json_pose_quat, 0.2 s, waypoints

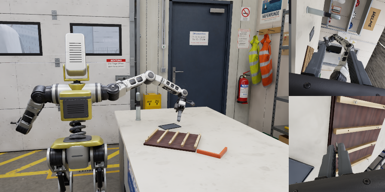R 47 -681 851, -53 31 -79, -81 10 58, 6. L 399 73 971, 0 -100 0, 0 0 100, 40. Base. Camera -1454 -124 1301, 96 -20 -17, -20 -98 0
{"right": {"position": [0.047, -0.681, 0.851], "rotation": [0.112, 0.598, -0.733, -0.305], "gripper": 0.006}, "left": {"position": [0.399, 0.073, 0.971], "rotation": [0.707, 0.707, -0.001, -0.002], "gripper": 0.040}, "base": [0.000, 0.000, 0.000]}

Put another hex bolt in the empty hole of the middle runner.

{"right": {"position": [0.019, -0.672, 0.852], "rotation": [0.021, 0.684, -0.655, -0.321], "gripper": 0.000}, "left": {"rotation": [0.707, 0.707, -0.001, 0.000]}, "base": [0.001, 0.000, -0.001]}
